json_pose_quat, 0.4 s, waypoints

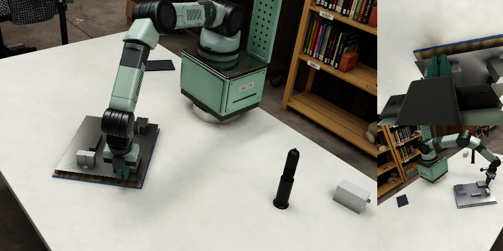R 525 161 803, -15 -15 -98, 70 -71 0, 6. Camera 1040 1033 1687, -54 -62 -57, -78 62 7
{"arm": {"position": [0.525, 0.161, 0.803], "rotation": [0.040, 0.920, 0.378, -0.096], "gripper": 0.006}}

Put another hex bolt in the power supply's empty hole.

{"arm": {"position": [0.525, 0.161, 0.800], "gripper": 0.003}}
